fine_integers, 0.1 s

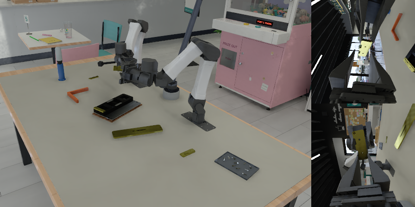R 312 -10 238, 15 99 3, 20 0 -98, 24. L 337 19 245, 40 -92 5, 19 3 -98, 42. Camera 965 1171 723, -52 -72 -45, -82 58 3
31192,-950,23752,-15433,-415,-2752,2379,33670,1931,24475,-2169,19022,-19284,4171

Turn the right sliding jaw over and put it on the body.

31195,-950,23756,-15429,-414,-2759,1379,33677,1333,24370,-2175,19071,-19303,4118
